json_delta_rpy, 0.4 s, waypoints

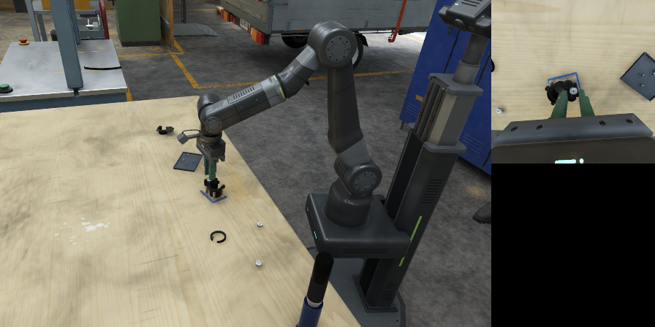R 533 -15 829, 0 0 -100, 45 -89 0, 21. Base. Camera 513 942 1488, -8 -84 -54, -100 5 6

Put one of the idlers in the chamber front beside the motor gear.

{"arm": {"position": {"x": 0.1, "y": -0.3, "z": 12.9}, "rotation": {"roll": 0.0, "pitch": 0.1, "yaw": -0.1}, "grip": 0.24}}
